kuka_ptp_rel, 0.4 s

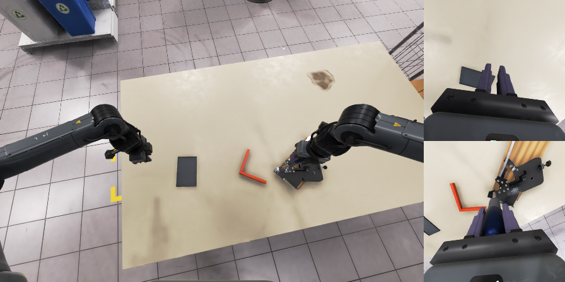R joints 102 61 -125 117 -65 -7 -22, 392 -331 206, 1 -1 -100, -26 -97 0, 35. L joints 71 51 -94 105 -74 -16 62, 419 272 147, -1 0 -100, 99 17 0, 17. Torso joints 510. Base. Head 0 69. Camera 216 0 857, 36 0 -93, 0 -100 0

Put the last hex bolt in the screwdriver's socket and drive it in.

R: PTP_REL {A1 -0.41, A2 0.04, A3 -0.12, A4 0.06, A5 0.35, A6 -0.42, A7 -0.04}
R: GRIP(0.0)
